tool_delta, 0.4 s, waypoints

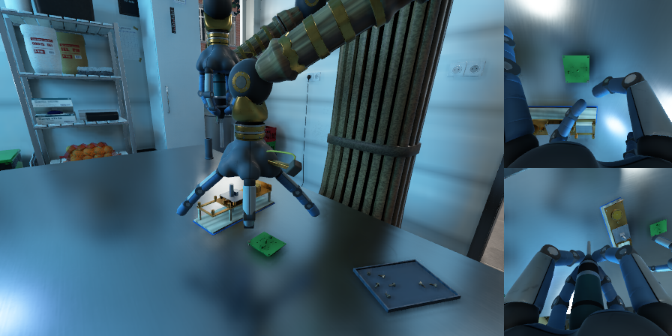R -97 58 745, 0 100 3, -39 2 -92, 26, tips 0 -22 176, 23 0 175, 1 24 176, -23 0 176. L -4 268 456, 0 100 1, 2 1 -100, 22, tips 0 24 163, 146 0 158, 0 -17 163, -146 0 157. Base. Camera 345, 0 32 95, 100 -1 0

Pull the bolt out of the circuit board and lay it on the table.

R500501499500500500486t499519488i468502477m499463474r534503476 L500500500500501499491t500494498i499500502m500505497r502500502 B500500500
